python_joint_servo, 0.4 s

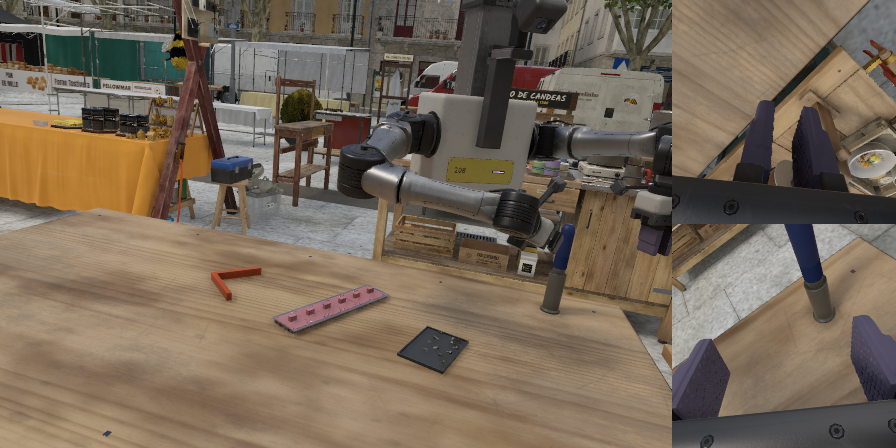R joints 79 37 -88 92 -33 75 -77, 464 -67 228, -58 70 -41, 80 57 -18, 94. L joints 98 19 -97 73 99 -88 53, 619 86 255, -1 0 -100, 0 100 0, 18. Torso joints 290. Base. Camera 1326 -719 501, -93 23 -28, 21 97 9
right.servo_j([1.379, 0.646, -1.535, 1.597, -0.571, 1.305, -1.339])
right.gripper.move(0.094)
left.servo_j([1.715, 0.335, -1.699, 1.280, 1.727, -1.540, 0.928])
left.gripper.move(0.018)
torso.move(0.290)
base.move(0.000, 0.000, 0.000)

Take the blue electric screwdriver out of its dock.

right.servo_j([1.146, 0.494, -1.382, 1.484, -0.394, 1.306, -1.593])
left.servo_j([1.716, 0.333, -1.698, 1.276, 1.728, -1.540, 0.927])
